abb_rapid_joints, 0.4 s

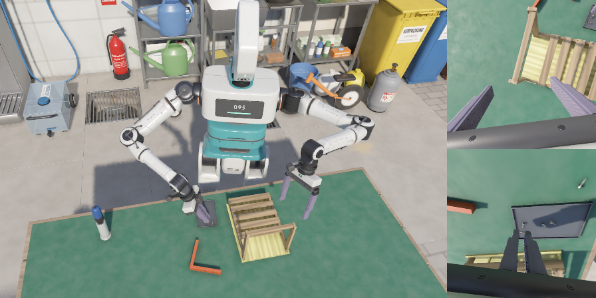R joints 49 49 -75 104 -103 58 143, 415 -115 45, 4 46 -89, -100 8 0, 11. L joints 92 59 -83 114 -95 83 2, 489 234 280, 29 -12 -95, -77 -62 -16, 116. Torso joints 409. Base. Camera 1306 -53 1395, -71 0 -71, -5 100 4
T_ROB_R: MoveAbsJ [49.1,48.8,-75.0,104.3,-103.4,57.6,142.9], vmax, fine, tool0;
T_ROB_R: g_MoveTo 11.1;
T_ROB_L: MoveAbsJ [92.3,58.9,-82.7,113.5,-95.3,82.6,2.2], vmax, fine, tool0;
T_ROB_L: g_MoveTo 115.8;
Set_torso [408.5];
Set_base [0.0,0.0,0.0];

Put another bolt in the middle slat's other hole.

T_ROB_R: MoveAbsJ [42.7,51.9,-71.6,100.4,-91.8,48.7,127.8], vmax, fine, tool0;
T_ROB_R: g_MoveTo 14.1;
Set_base [-0.1,0.0,0.0];
